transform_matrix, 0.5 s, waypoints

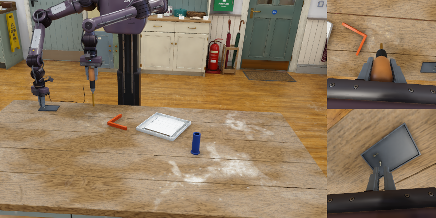R 314 -491 35, -1 0 -100, 43 90 -1, 9. L 457 -117 285, 0 -1 -100, 0 -100 1, 35. Base. Camera 2054 354 862, -91 -4 -42, -6 100 4
right matrix: -0.904 0.427 -0.009 0.314 0.427 0.904 -0.002 -0.491 0.008 -0.006 -1.000 0.035; gripper: 0.009
left matrix: 1.000 0.004 -0.003 0.457 0.004 -1.000 -0.009 -0.117 -0.003 0.009 -1.000 0.285; gripper: 0.035
base: 0.000 0.000 0.000

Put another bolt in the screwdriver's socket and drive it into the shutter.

right matrix: -0.881 0.432 0.192 0.312 0.421 0.902 -0.096 -0.491 -0.214 -0.004 -0.977 0.025
left matrix: 1.000 0.004 -0.003 0.458 0.004 -1.000 -0.010 -0.117 -0.003 0.010 -1.000 0.285; gripper: 0.025
base: 0.001 0.000 0.000
